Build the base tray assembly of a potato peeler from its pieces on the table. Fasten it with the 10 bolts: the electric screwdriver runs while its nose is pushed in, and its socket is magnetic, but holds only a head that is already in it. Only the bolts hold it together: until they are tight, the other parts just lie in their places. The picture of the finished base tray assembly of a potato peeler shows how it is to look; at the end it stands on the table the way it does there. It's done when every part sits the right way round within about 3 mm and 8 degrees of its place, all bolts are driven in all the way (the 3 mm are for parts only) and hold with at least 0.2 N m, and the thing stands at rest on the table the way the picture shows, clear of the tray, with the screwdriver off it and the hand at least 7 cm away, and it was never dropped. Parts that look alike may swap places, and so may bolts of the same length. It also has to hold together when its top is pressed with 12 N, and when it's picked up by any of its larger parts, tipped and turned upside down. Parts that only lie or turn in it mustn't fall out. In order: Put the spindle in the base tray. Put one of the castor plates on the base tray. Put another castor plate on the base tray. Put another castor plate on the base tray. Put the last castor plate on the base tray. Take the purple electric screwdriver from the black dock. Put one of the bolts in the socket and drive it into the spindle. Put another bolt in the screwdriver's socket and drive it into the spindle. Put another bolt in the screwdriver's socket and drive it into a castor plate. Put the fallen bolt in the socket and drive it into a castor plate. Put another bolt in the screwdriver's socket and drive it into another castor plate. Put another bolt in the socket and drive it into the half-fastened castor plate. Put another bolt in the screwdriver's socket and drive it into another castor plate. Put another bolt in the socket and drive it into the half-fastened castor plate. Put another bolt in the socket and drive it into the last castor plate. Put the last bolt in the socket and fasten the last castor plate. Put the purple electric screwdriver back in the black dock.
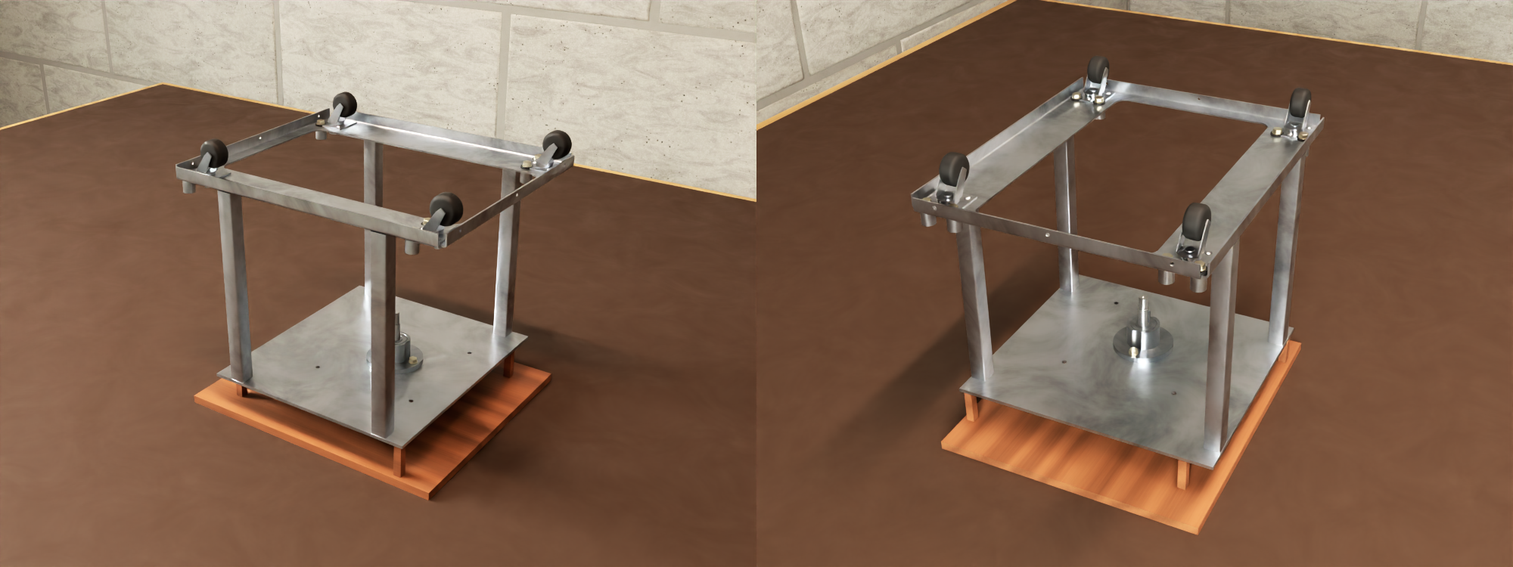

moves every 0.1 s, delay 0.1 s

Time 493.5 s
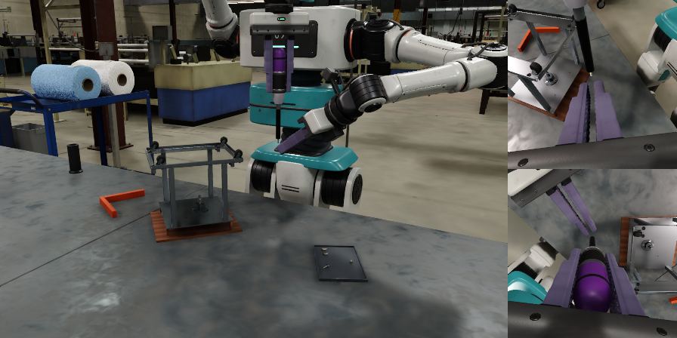C517 R519529509501600501401501485032e468445562 L524565505441558557569498573008e633514490

R465497505e478496514 L513513482508490482500
R457498507 L514518480510485475500
R454498509 L516522477511482470500
R453498510 L518524475511479467500
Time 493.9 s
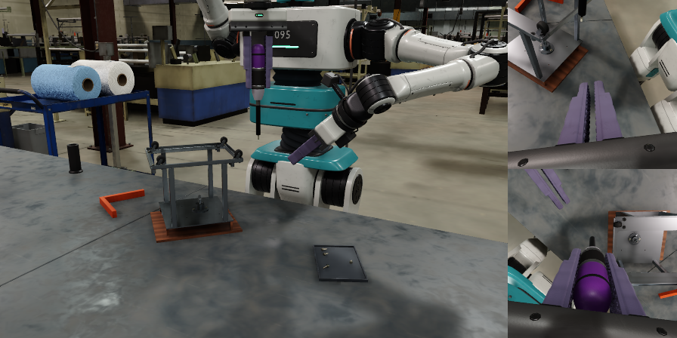C517 R505528511501600500401501485032e458444568 L530570497449566555553473581008e632513489

R454498509501500501500 L519524474510477466500
R454499509 L520523473508476467500
R453499509e475504522 L521522473506475467500
R452499509 L522522473504474468500
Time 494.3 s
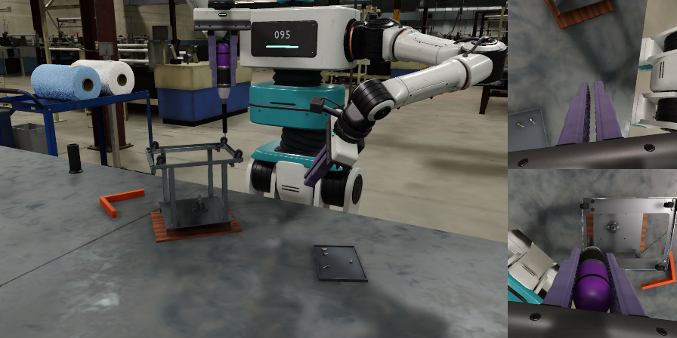C517 R482528515501600501401501485032e441446580 L540582484470580552495444583008e623511484

R453499510 L522522473502473468500
R452500509500499501500 L521522472500472469500e480494491
R452500507 L520522471498472470500
R452499507 L519521472496472471500
